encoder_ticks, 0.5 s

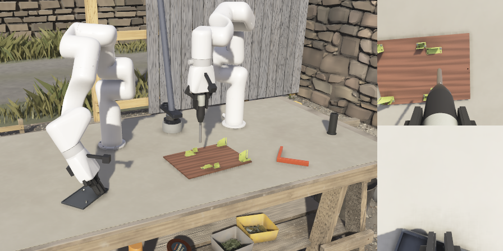R joints -21 20 -11 130 51 43 -131, 484 -495 33, 26 41 -87, 85 -53 0, 8. L joints 55 11 -9 94 2 74 45, 429 -60 281, 0 0 -100, 0 -100 0, 34. Camera 1772 -748 765, -84 40 -36, 43 91 1
1812,2272,1926,3522,2632,2543,560,8,2668,2179,1948,3120,2067,2893,2565,34

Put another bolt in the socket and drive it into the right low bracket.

1813,2274,1929,3525,2638,2537,556,0,2668,2179,1948,3118,2067,2895,2565,20
